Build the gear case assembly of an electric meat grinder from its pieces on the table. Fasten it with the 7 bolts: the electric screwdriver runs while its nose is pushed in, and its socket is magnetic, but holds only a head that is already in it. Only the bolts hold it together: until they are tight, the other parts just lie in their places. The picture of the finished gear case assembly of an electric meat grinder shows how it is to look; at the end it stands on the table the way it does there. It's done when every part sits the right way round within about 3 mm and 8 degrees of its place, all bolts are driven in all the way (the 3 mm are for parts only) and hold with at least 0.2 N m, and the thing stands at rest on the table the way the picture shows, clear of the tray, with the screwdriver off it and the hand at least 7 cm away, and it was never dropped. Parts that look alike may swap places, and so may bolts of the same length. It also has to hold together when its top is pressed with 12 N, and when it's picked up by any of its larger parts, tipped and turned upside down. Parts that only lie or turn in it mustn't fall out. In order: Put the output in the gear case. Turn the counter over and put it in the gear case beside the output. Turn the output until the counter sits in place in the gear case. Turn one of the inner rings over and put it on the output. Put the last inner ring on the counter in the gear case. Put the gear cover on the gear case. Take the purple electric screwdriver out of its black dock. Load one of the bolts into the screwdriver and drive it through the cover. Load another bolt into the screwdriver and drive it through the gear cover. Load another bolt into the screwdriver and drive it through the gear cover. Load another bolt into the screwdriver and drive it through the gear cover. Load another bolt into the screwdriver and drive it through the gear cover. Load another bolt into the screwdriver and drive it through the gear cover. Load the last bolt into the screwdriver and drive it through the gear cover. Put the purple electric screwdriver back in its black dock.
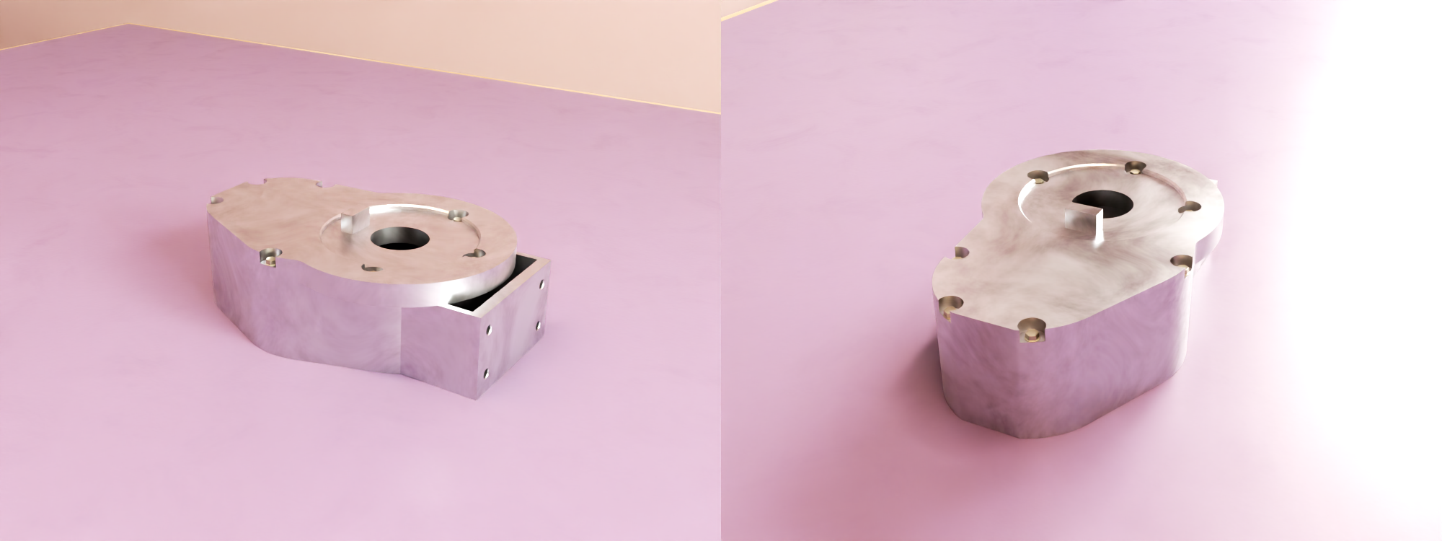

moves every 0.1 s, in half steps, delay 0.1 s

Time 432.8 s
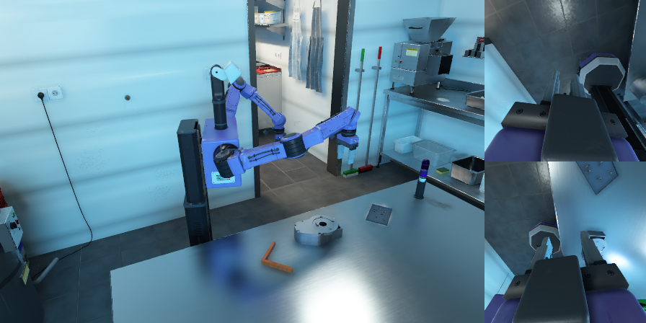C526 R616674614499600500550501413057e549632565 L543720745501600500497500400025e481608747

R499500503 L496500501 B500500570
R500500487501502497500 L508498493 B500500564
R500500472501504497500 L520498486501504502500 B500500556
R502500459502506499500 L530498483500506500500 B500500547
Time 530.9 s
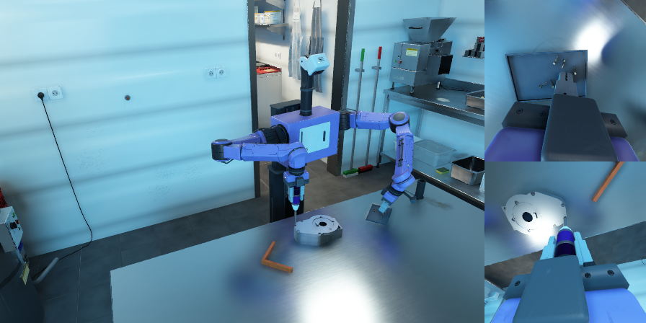C526 R548692550500600500403500476035e471644584 L662740591476594523571500570002e695646647

R500500500
R501500497
hold
hold
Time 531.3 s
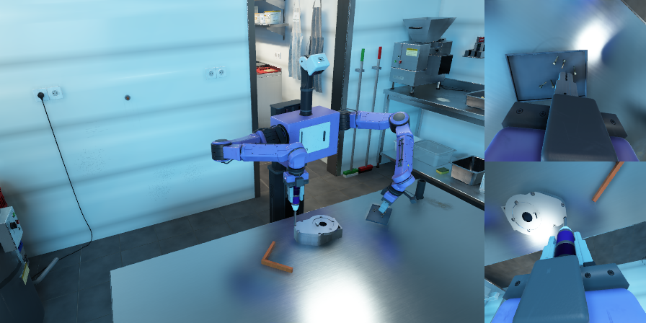C526 R548692550500600500403500476035e471644584 L662740591476594523571500570002e695646647

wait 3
R501500502
R501504502
R500508500
R502510499
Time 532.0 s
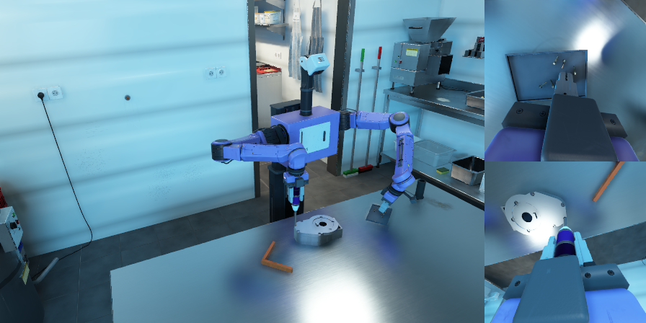C526 R548693550500600500403500476035e471644584 L662740591476594523571500570002e695646647

R502510499
R503512501
R500508500
R500506500
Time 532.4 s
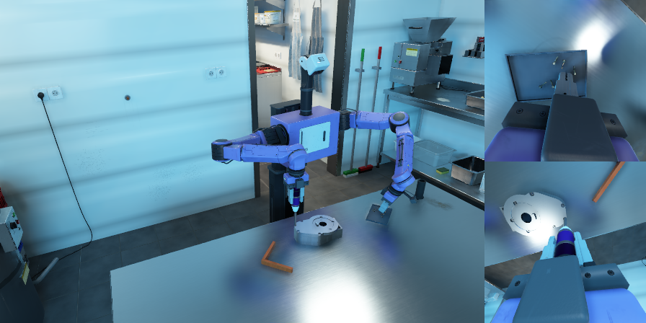C526 R548694550500600500403500476035e471644584 L662740591476594523571501571002e695646647

hold
hold
hold
hold
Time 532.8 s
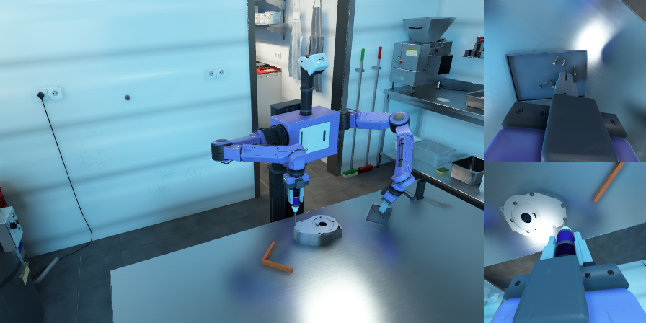C526 R548694550500600500403500476035e471644584 L662740591476594523571501570002e695646647

hold
hold
Re501492502
R502506499
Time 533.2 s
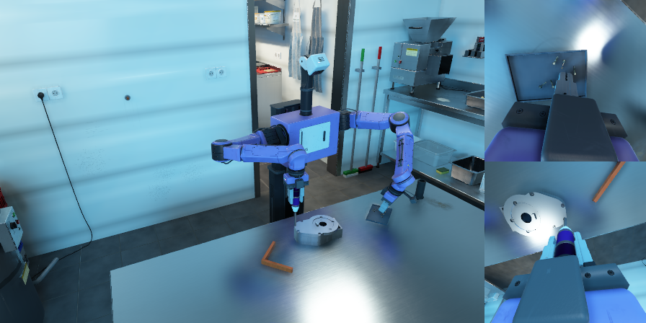C526 R548694550500600500403500476035e471644584 L662740591476594523571501570002e695646647

hold
R500506500
R500506500 L500498500
R500508500 L500492500
